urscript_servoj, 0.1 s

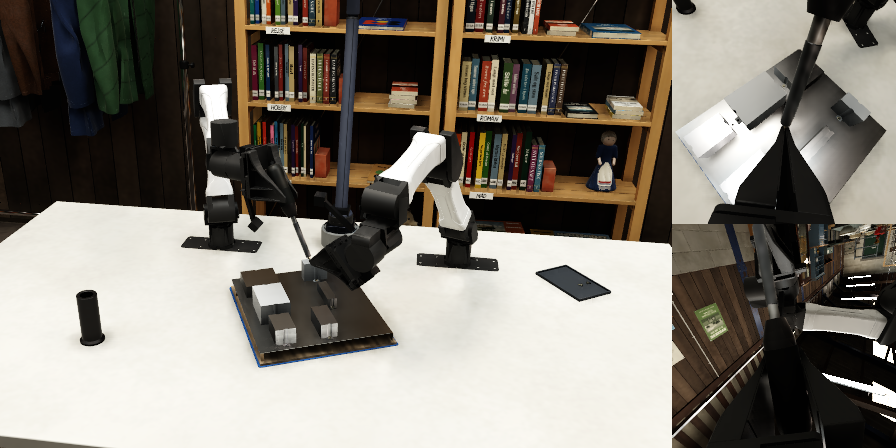R joints 22 -23 141 -34 52 2, 366 -64 265, 50 86 8, -86 50 -3, 32. L joints 22 39 65 78 44 85, 404 -2 147, -28 -66 -70, -90 43 -4, 1. Camera 1689 208 791, -91 -12 -40, -14 99 2
servoj([0.3791, -0.4050, 2.4594, -0.5909, 0.9071, 0.0373]) # right
rq_move(145) # right
servoj([0.3809, 0.6836, 1.1287, 1.3534, 0.7754, 1.4836]) # left
rq_move(250) # left

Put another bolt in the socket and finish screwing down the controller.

servoj([0.4224, -0.4383, 2.4727, -0.5615, 1.0292, 0.0607]) # right
rq_move(179) # right
servoj([0.3773, 0.6177, 1.2420, 1.2405, 0.7633, 1.5456]) # left
rq_move(255) # left
